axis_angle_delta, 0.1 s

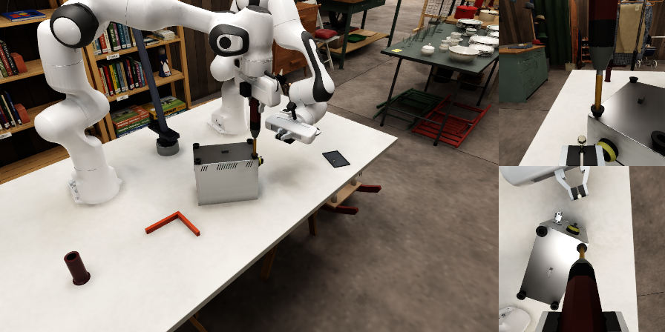R 513 38 385, -1 0 -100, 98 -21 -1, 34. L 529 150 230, 8 -99 -6, -100 -8 0, 2. Camera 1175 -675 847, -57 58 -58, 72 70 0

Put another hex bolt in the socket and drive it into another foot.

right position: 0.0 0.0 -0.5; rotation: 0.86 -0.49 -0.15 0.5; gripper: 2.4
left position: 0.0 0.0 0.0; gripper: 0.5
